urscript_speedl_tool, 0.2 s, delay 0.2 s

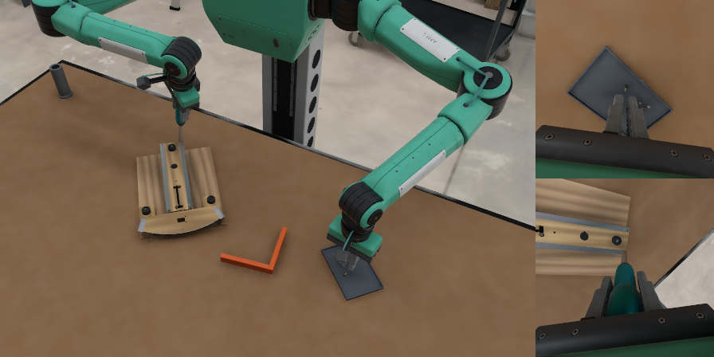R -230 836 1031, -17 95 27, -50 -31 80, 34. L 186 991 663, -1 100 0, -80 0 60, 7. Base. Camera 1034, 0 73 69, 100 0 0

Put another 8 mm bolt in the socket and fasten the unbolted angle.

speedl(in_tool([-0.004, -0.001, -0.035, 0.00, 0.00, 0.00]), a=5) # right
rq_move(252) # right
speedl(in_tool([0.000, 0.003, -0.002, 0.00, 0.00, 0.00]), a=5) # left
rq_move(236) # left
set_base([0.000, 0.000, 0.00])
